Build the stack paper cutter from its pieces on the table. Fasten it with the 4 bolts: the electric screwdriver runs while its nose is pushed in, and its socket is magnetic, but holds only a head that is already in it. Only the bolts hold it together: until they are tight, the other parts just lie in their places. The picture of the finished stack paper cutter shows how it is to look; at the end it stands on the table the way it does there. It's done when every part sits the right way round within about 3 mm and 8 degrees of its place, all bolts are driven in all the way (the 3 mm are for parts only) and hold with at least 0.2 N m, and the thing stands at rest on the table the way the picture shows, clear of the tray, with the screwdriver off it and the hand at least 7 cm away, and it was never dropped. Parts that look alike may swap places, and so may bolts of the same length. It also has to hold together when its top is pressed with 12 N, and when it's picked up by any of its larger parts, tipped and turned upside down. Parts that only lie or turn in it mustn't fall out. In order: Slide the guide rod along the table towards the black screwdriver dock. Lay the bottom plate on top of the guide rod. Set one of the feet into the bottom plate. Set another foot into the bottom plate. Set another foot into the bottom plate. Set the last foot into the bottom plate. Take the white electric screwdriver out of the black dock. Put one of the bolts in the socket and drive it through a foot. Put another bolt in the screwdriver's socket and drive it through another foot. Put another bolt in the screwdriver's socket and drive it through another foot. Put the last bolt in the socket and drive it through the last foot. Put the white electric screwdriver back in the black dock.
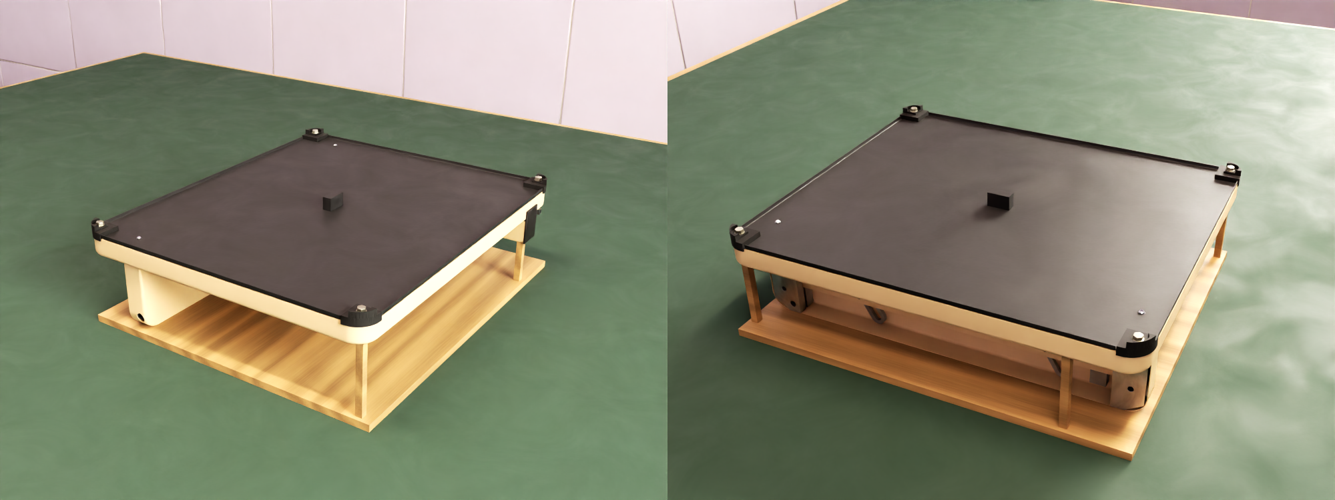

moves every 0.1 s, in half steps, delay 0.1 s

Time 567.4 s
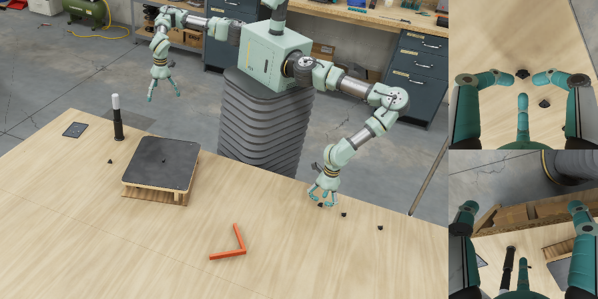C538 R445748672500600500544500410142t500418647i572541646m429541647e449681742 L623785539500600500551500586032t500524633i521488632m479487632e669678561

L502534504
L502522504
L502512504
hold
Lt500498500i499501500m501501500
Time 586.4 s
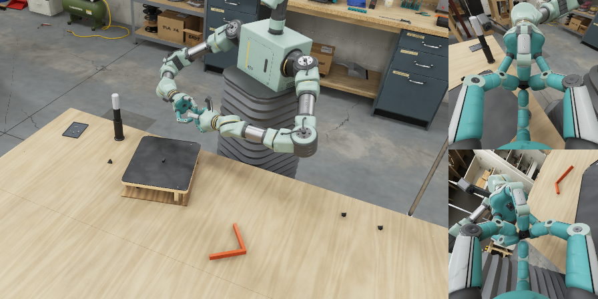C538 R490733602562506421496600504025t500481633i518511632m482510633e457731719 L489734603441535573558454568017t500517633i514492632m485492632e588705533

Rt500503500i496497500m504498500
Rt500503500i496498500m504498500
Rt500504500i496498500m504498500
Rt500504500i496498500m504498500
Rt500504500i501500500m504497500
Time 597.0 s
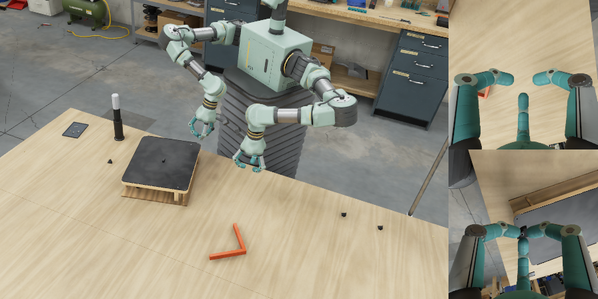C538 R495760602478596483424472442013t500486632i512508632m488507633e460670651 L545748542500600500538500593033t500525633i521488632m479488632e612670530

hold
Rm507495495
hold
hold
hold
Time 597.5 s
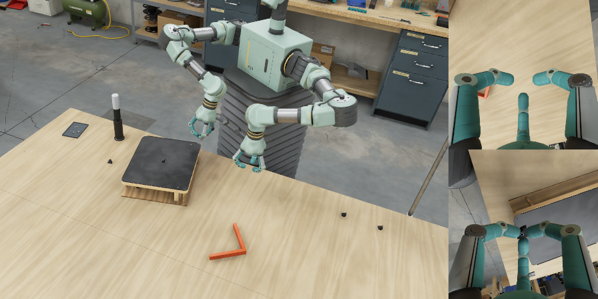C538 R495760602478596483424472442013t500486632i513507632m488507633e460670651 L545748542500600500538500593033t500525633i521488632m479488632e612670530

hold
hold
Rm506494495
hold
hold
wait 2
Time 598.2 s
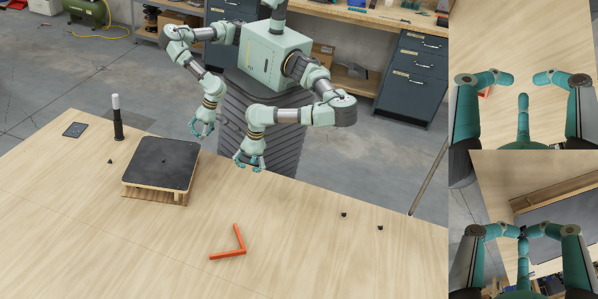C538 R495760602478596483424472442013t500486633i513507632m488507633e460670651 L545748542500600500538500593033t500525633i521488632m479488632e612670530

Ri494495496
hold
hold
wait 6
Ri495494495
hold
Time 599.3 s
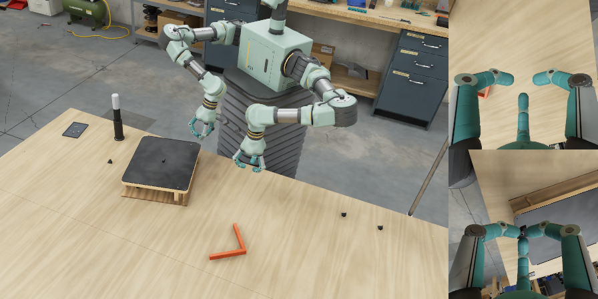C538 R495760602478596483424472442013t500486633i513507633m488507633e460670651 L545748542500600500538500593033t500525633i521488632m479488632e612670530

Rm505494495
hold
Rt500506497
hold
Ri495495496
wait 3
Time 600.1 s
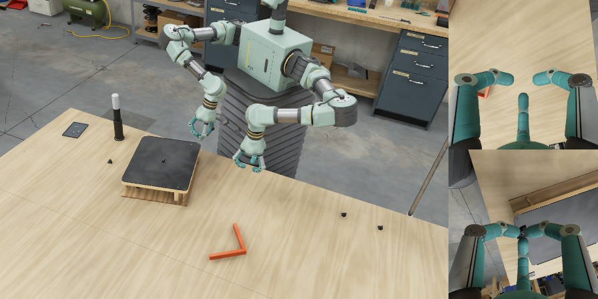C538 R495760602478596483424472442013t500486633i513507633m488507633e460670651 L545748542500600500538500593033t500525633i521488632m479488632e612670530

hold
Rt500506496m505494496
hold
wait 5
R500504504501500497500t500505497i497496497m503495497
R501516506504502494500t500504498i498497498m502496498
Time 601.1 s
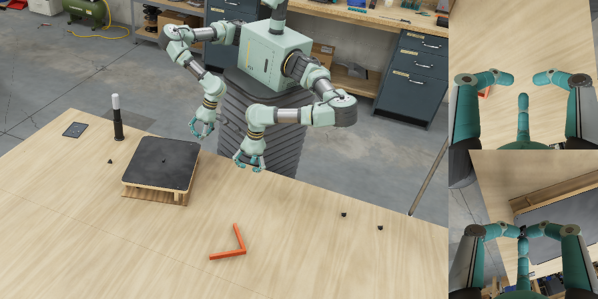C538 R495760602478596483424472442013t500486633i513507633m488507633e460670651 L545748542500600500538500593033t500525633i521488632m479488632e612670530

R501532506508502490500t500503498m501497498
R502544508511502486500i499498498m501498498
R499546507511500486500i499498499
R502542508508500490500t500502499i499499499m501498499
R498530505506500493500
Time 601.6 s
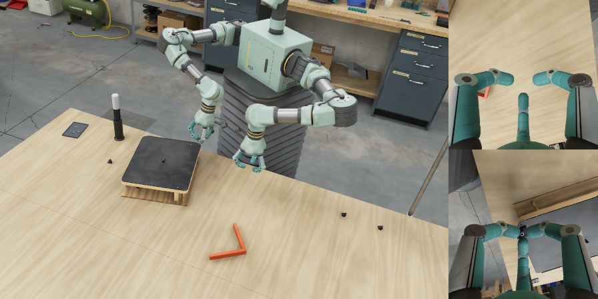C538 R495767603484598489422481441013t500486632i513507633m488507633e459676652 L545748542500600500538500593033t500525633i521488632m479488632e612670530

R499518503m501499499
R496508502
R496502500i500499499
R496500500
hold
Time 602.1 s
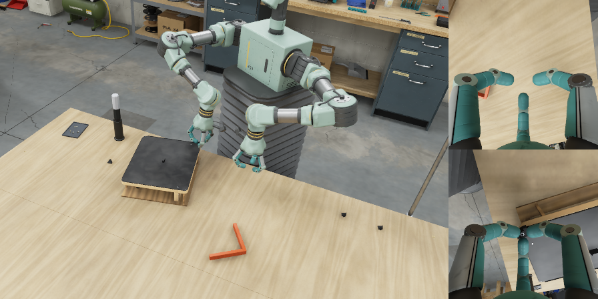C538 R495770603487599491421484441013t500486632i513507633m488507632e459678652 L545748542500600500538500593033t500525633i521488632m479488632e612670530

hold
hold
R501498502m500499500
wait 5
Rt500501500i499500500
Rt500501500i499500500
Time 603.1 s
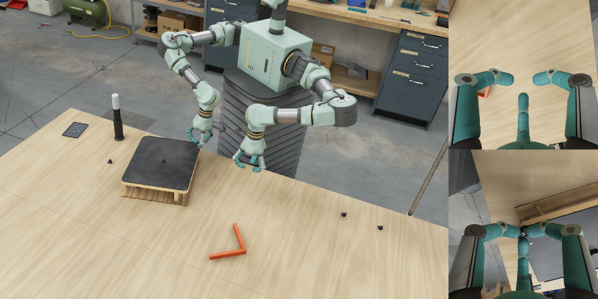C538 R494770603487599491421484441013t500486632i513507632m488507633e459678652 L545748542500600500538500593033t500525633i521488632m479488632e612670530

Rt500499500i501500500m499501500
Rt500497500i502501500m498501500
Rt500496500i504502500m496502500
Rt500496500m496502500
Rt500497500
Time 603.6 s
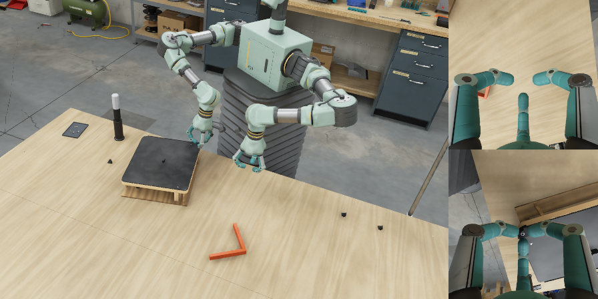C538 R494770603487599491421484441020t500482632i516509632m485509632e459678652 L545748542500600500538500593033t500525633i521488632m479488632e612670530

hold
R502496504m498501500
R502486504
R502472504
R499454503
R499444503
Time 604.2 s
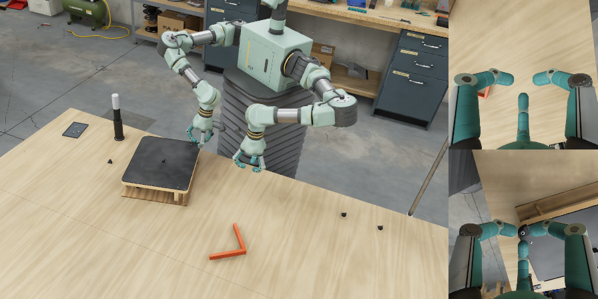C538 R495768603487599491421484441024t500481632i517509633m482510632e458676652 L545748542500600500538500593033t500525633i521488632m479488632e612670530

R499446503i500501500
R502454504
Rt500499500
R502482504
hold
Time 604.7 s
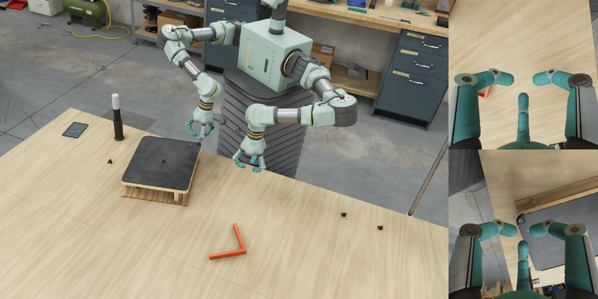C538 R495760603487599491421484441024t500480632i517510633m482510632e458671654 L545747542500600500538500593033t500525633i521488632m479488632e612670530

hold
hold
hold
hold
R501498502
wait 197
B500500502
B500500508
B500500519
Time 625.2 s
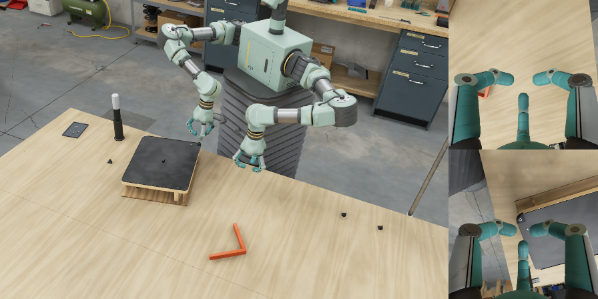C538 R495760603487599491421484440025t500480632i517510633m482510632e458670653 L546748542500600500537500593033t500525633i521488632m479488632e613670531

B500500532
B500500543
B500500553
B500500562
B500501570
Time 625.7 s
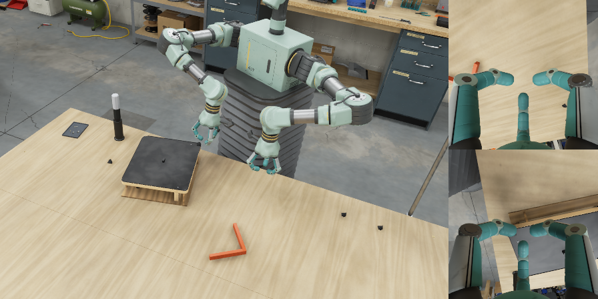C538 R505760592488599489431484430025t500480632i517510633m482510632e463670634 L564748540500600500524500597033t500525633i521488632m479488632e635670539

B500501576
B500500581
B500500583
B500500583
B500500581
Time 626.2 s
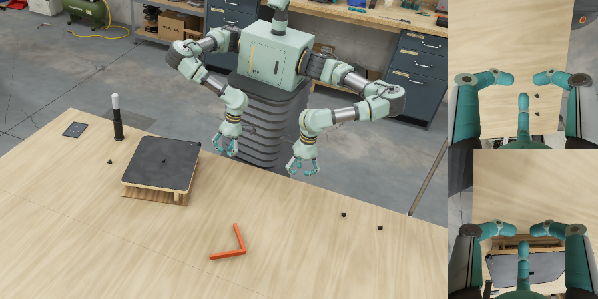C538 R529760576492599486453484413025t500480632i517510633m482510632e477670604 L600748542500600500496500600033t500525633i521488632m479488632e669670561

L499498503 B500500579
B500501574
B500501567
B500500558
B500500549
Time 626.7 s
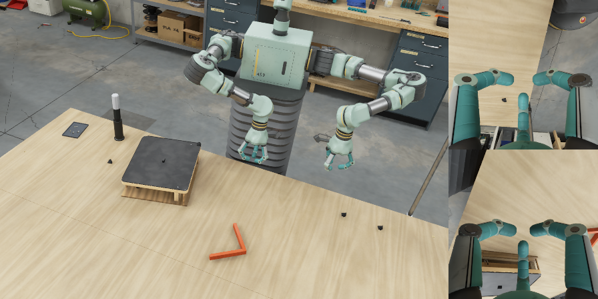C538 R555760567495599485477484404025t500480632i517510633m482510632e497670582 L633748553500600500470500595033t500525633i521488632m479488632e694670588

B500500539
B500500527
B500500515
hold
hold
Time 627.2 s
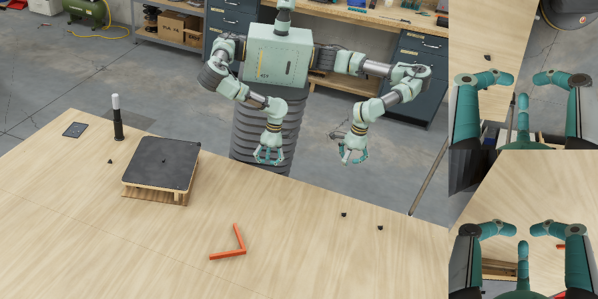C538 R566760566497599484487484402025t500480632i517510633m482510632e505670575 L645748560500600500460500592033t500525633i521488632m479488632e700670599

hold
hold
hold
hold
hold
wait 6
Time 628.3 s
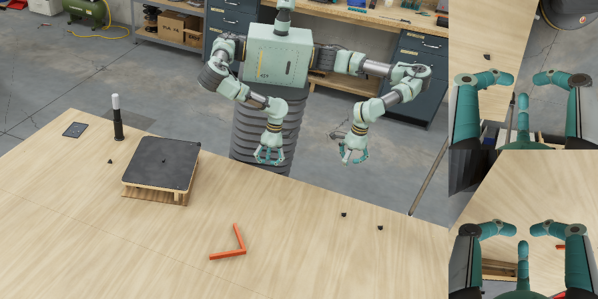C538 R566760566497599484487484402025t500480632i517510633m482510632e505670575 L645748560500600500460500592033t500525633i521488632m479488632e700670599

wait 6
L497486499500496500500
L494474492500492500500
L486484474500482500500
L477510449500470500500
L469548428500462500500
L464578413500456500500
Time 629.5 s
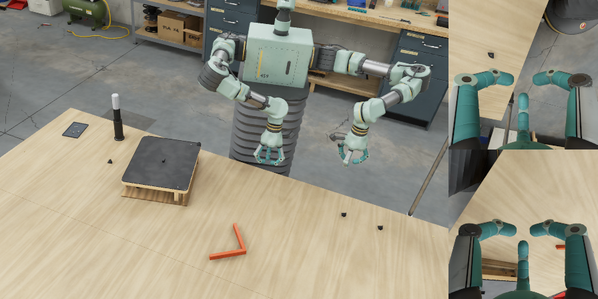C538 R566760566497599484487484402025t500480632i517510633m482510632e504670575 L642748554500600500449500586033t500525633i521488632m479488632e696670594

L463592405500456500500
L463594400499454498500
L464592402497454499500
L464590407497454499500
L467586418498458501500
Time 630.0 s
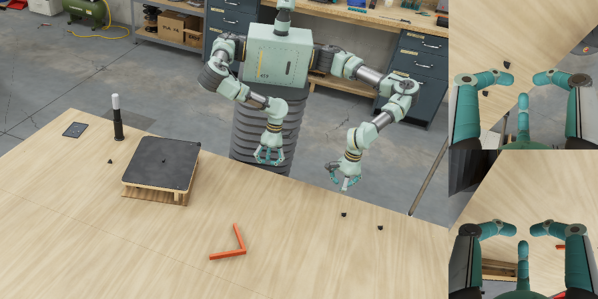C538 R566760566497599484487484402025t500480632i517510633m482510632e505670575 L636765535500600501426500567033t500525633i521488632m479488632e683680580

L471582432498462501500
L477572451498472501500
L485560472497480499500
L490540487
L494522496
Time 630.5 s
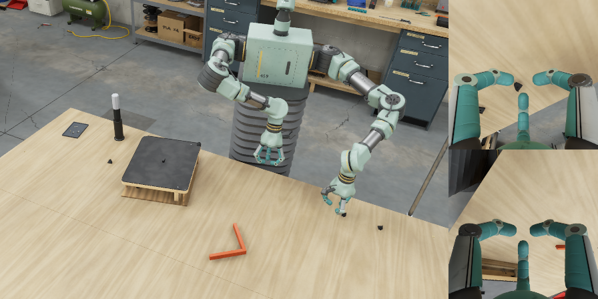C538 R566760566497599484487484402025t500480632i517510633m482510632e505670575 L632779525500600501415500553033t500525633i521488632m479488632e673690574

hold
hold
L499498503
hold
hold
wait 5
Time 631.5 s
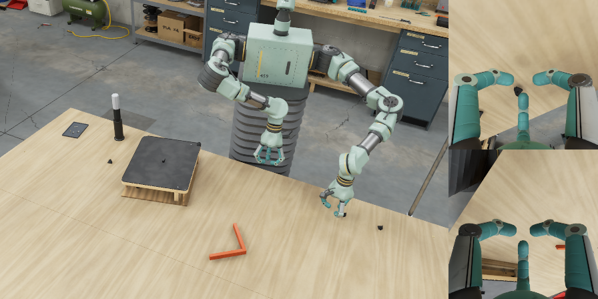C538 R566760566497599484487484402025t500480632i517510633m482510632e505670575 L632781525500600500415500552033t500525633i521488632m479488632e672691574

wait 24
L501488506
L504472514
L513454534
L522436558
L532422580
L538412597
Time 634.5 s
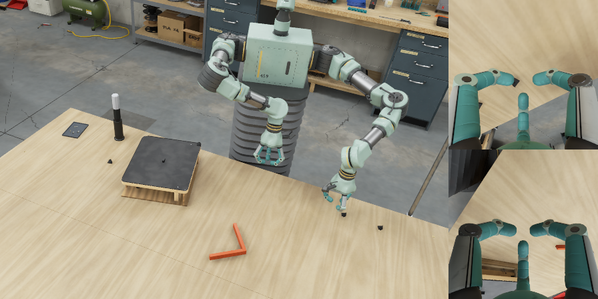C538 R566760566497599484487484402025t500480632i517510633m482510632e505670575 L634773531500600500415500552033t500525633i521488632m479488632e679685578

L540406605
L540402611
L538404610503500501500
L536410607
L531424591
